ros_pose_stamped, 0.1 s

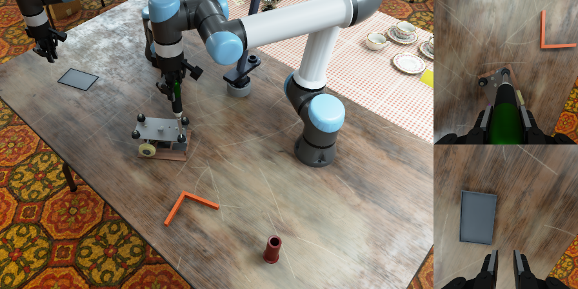R 502 -518 950, 0 0 -100, 88 47 0, 19. L 406 81 1084, 0 0 -100, 96 27 0, 31. Camera 925 739 1859, -46 -43 -78, -68 73 0
right_pose: {position: {x: 0.5023, y: -0.5180, z: 0.9505}, orientation: {x: -0.516, y: -0.857, z: -0.001, w: 0.002}}
right_gripper: {position: 0.0189}
left_pose: {position: {x: 0.4063, y: 0.0813, z: 1.0843}, orientation: {x: -0.604, y: -0.797, z: 0.001, w: 0.002}}
left_gripper: {position: 0.0312}

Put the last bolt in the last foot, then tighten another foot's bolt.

left_pose: {position: {x: 0.4062, y: 0.0813, z: 1.0826}, orientation: {x: -0.604, y: -0.797, z: 0.001, w: 0.002}}
left_gripper: {position: 0.0010}
